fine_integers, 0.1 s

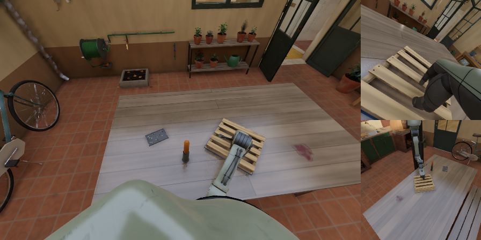R 624 175 78, 2 0 -100, 97 24 2, 24, tips 20 26 149, 20 86 150, 8 52 89, -13 49 80. Base. Head 50 50. Camera 79 59 845, 41 49 -77, 76 -64 0
62380,17455,7838,19284,24673,193,2371,1961,2634,14858,1995,8614,15004,765,5218,8895,-1344,4861,7962,0,0,0,8706,8722

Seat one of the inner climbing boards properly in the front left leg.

62226,17404,7806,19289,24686,161,2337,1933,2599,14861,1980,8573,14998,753,5195,8864,-1343,4856,7923,-1,-1,-1,8679,8725
